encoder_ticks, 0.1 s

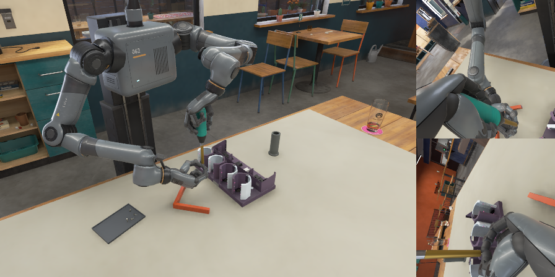R joints -10 36 -21 112 95 -35 47, 462 -71 106, -2 100 7, 85 5 -52, 0, tips 18 39 107, 24 51 109, 6 44 68, -13 41 60. L joints 72 36 -59 105 102 -77 -49, 460 -74 267, 13 4 -99, 59 80 11, 28, tips 17 -25 123, 26 -70 124, 6 -69 124, -14 -43 56. Torso joints 686. Base. Camera 1042 -695 731, -57 64 -51, 75 66 -1
1939,2456,1807,3321,3132,1655,2586,0,18,39,107,24,51,109,6,44,68,-13,41,60,2862,2463,1379,3244,3204,1172,1489,28,17,-25,123,26,-70,124,6,-69,124,-14,-43,56,686,0,0,2048

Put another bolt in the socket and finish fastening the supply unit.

1939,2457,1806,3322,3130,1656,2587,0,19,41,106,24,49,107,6,44,68,-13,41,61,2863,2467,1381,3247,3204,1173,1494,12,20,-51,114,27,-57,121,5,-57,120,-13,-42,57,686,0,0,2048
